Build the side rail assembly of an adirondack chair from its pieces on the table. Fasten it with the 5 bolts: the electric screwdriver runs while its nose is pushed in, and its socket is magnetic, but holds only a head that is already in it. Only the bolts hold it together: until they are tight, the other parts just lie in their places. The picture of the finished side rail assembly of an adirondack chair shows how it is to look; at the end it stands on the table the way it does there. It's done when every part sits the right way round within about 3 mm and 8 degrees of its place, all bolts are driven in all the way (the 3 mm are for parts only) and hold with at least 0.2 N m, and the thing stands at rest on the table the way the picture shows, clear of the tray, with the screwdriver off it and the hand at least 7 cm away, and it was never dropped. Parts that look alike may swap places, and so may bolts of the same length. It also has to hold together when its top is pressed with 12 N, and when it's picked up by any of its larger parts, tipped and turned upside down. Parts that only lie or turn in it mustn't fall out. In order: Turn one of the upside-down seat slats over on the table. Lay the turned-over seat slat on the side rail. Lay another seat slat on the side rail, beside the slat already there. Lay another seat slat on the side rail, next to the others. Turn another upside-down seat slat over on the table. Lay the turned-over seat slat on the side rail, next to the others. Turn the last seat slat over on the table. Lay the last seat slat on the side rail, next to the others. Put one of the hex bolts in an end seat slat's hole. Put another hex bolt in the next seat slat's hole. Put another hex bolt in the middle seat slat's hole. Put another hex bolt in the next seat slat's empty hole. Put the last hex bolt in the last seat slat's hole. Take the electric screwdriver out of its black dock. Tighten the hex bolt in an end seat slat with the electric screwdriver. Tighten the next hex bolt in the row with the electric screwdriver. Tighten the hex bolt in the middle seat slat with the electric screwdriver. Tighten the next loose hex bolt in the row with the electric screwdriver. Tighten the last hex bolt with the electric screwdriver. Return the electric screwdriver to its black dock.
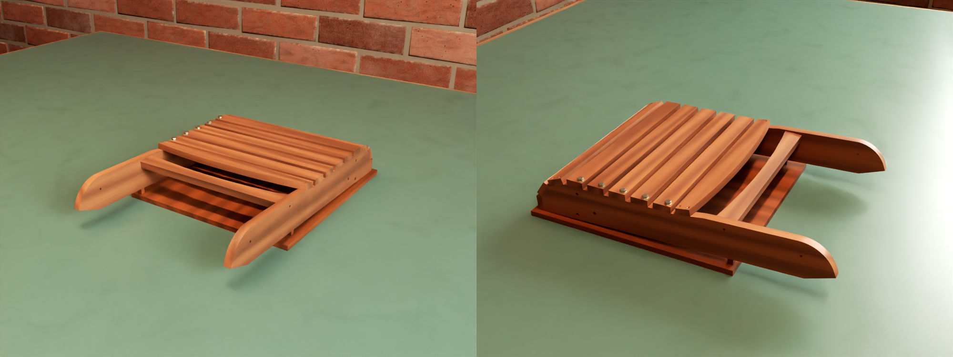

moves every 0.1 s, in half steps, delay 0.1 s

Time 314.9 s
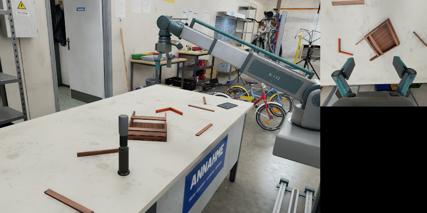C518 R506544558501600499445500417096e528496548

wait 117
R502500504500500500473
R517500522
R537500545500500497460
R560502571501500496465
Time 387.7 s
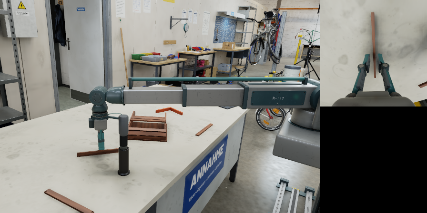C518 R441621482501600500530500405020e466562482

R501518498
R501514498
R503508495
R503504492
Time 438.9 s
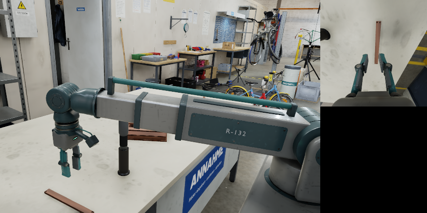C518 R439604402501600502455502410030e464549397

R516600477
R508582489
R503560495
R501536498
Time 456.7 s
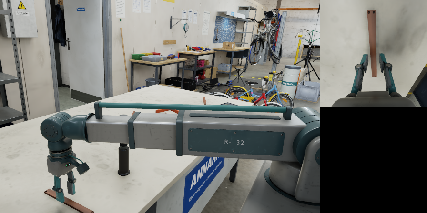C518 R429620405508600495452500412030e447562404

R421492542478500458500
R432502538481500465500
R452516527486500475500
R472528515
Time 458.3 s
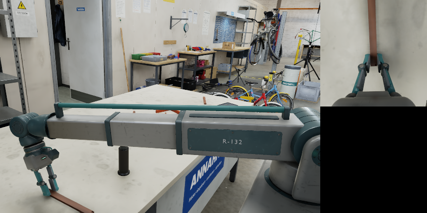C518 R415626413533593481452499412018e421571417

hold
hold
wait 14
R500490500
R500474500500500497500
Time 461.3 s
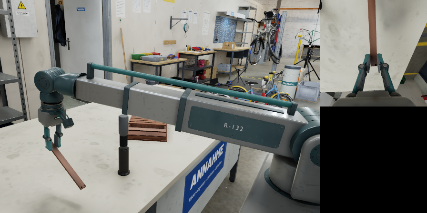C518 R415590430485598511440500420017e448537416

R517446524530512538500
R519452521531512536500
R520458517532512537500
R522462513532512537500
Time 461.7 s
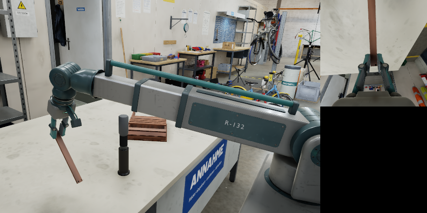C518 R417582433469591527435500424017e458535412

R524466507532512537500
R524470504534512536500
R523478502535512534500
R523484499535510534500
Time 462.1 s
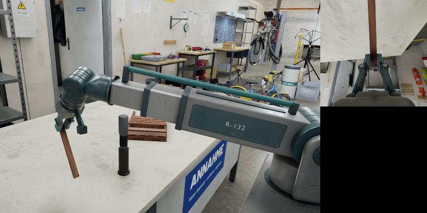C518 R421577435454576546430500429017e471537404

R522490496535512534500
R522494493535512534500
R520502489536512533500
R518508485537512531500
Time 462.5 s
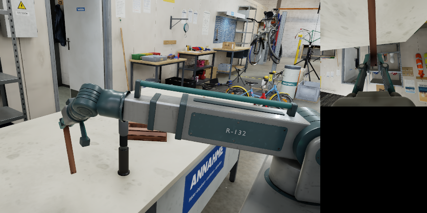C518 R425576434444552564424499435017e482548393

R516514484537512531500
R514520483537512531500
R510526482538510529500
R508532481540510530500
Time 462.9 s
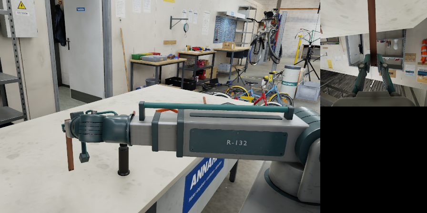C518 R428579432442527577420500440017e485562386

R504538481539510528500
R500544483538512526500
R497546483533510523500
R496546488528508520500
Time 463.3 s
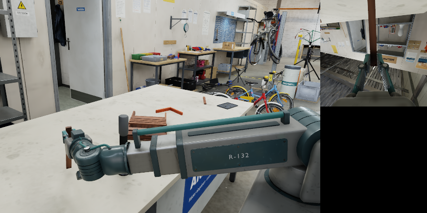C518 R428586429445501584416500445017e483580380

R497538490518504513500
R499524494510502507500
hold
hold
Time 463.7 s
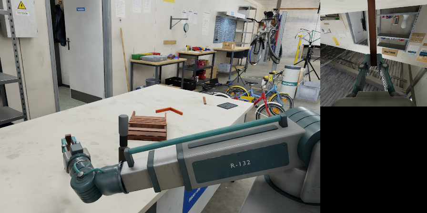C518 R428591428447491584415499447017e482589379

hold
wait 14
R500500500500500500509
R505506493493500495500
R510512485485500490500
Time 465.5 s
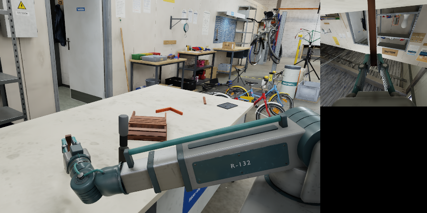C518 R428591427447492585415500447018e482589379

R514518476474500484500
R519524469466500479500
R521528466461500475500
R520528465458500473500
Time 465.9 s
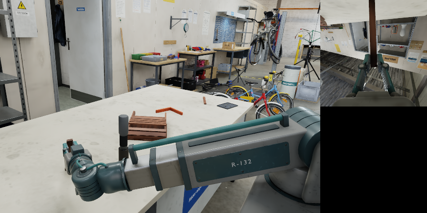C518 R431594423448512584415500447018e485582375

R520528468458500473500
R517528468457500475500
R516532470457500475500
R515532472457500475500
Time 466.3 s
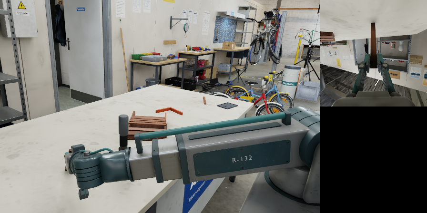C518 R434599418452539578415499448018e486573374

R516534474458500473500
R517534475458500473500
R515536479458500473500
R514538480458500473500
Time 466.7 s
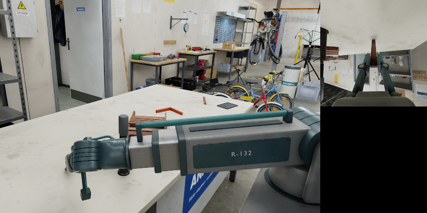C518 R437604413459563566415500448018e485567376

R511540481457500475500
R510540482457500475500
R508542486458500473500
R505544489458500473500
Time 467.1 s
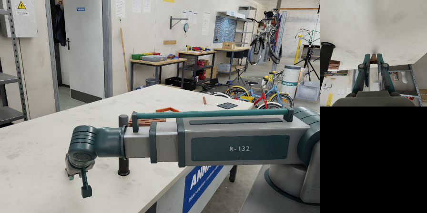C518 R439611411470582548415500448018e481563381

R504544491458500473500
R505544493457500475500
R505544496457500475500
R504546498457500475500
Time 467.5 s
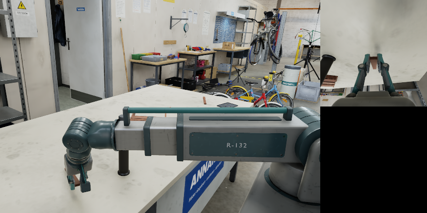C518 R439618409483595527415500448018e474563391

R502544501460500474500
R499542502461500475500
R499534502469500481500
R499526502476500486500
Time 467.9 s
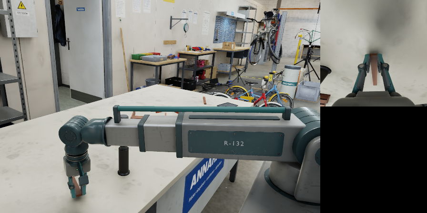C518 R439625409497600505415500448018e466567401

hold
R500508500493500495514
R500502500498500499512
hold
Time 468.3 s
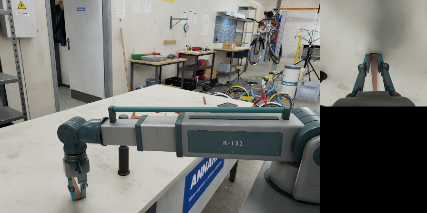C518 R439627409500600499415500448024e464568404

hold
hold
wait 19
R500498500
R499486502
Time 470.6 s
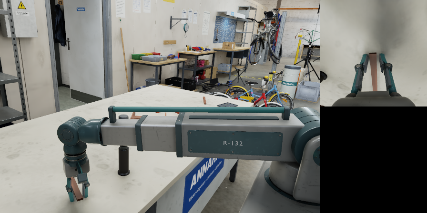C518 R439627409500600499415500448030e464568404

R495474507
R483474527
R470482550
R457490572
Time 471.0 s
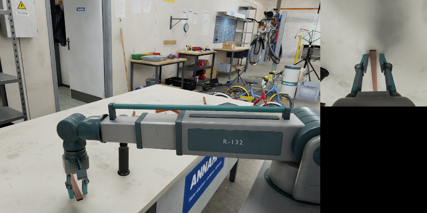C518 R439624411500600499415500448030e463566405

R450496582
R453500577
R461506563501498498500
R476518542
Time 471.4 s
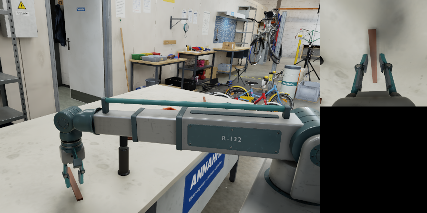C518 R430623424500600499415500448030e454565418

R487526522
R493522510501500498500
R498512503501502498500
hold
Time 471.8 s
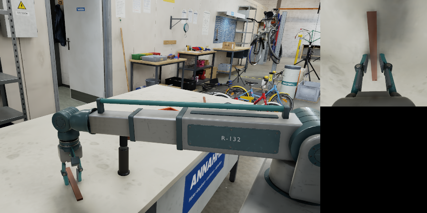C518 R428626428501600499415501447030e451568421

hold
hold
R500500500500500500496
hold
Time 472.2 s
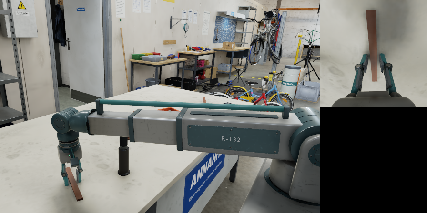C518 R428627428502600499415501448030e451568420

hold
hold
R500500500500500500496
hold
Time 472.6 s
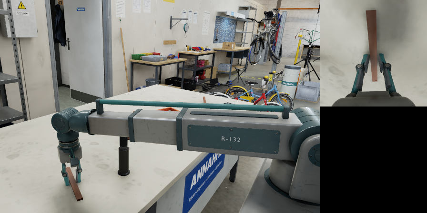C518 R428627428502600499415501448024e451568421

R500500500500500500493
hold
hold
hold
R500500500500500500496
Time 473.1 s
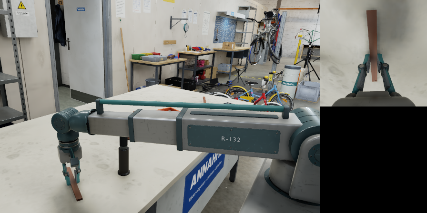C518 R428627428502600499415501448018e451568421

hold
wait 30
R500494500
R502472504500502500500
R508450513500508500500
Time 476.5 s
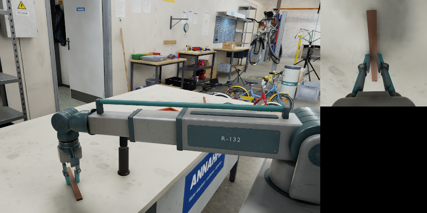C518 R428625428502600499415501448018e451567421

R521430537502522501500
R535424561503536502500
R546432584503550502500
R553446596505558503500
